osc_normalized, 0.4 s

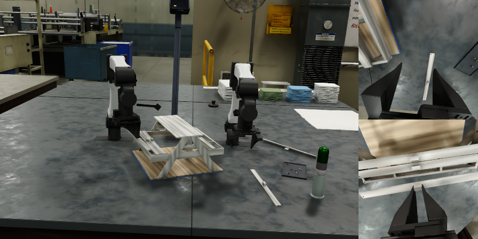R 384 -133 134, 1 2 -100, 90 44 2, 17. L 398 295 111, -1 1 -100, 1 100 1, 75. Camera 1751 82 589, -96 -3 -27, -4 100 3

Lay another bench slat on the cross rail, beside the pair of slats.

[-0.012, 0.124, -0.059, -0.028, 0.011, -0.094, 0.65, 0.000, 0.000, 0.000, 0.000, 0.000, 0.000, -1.00]
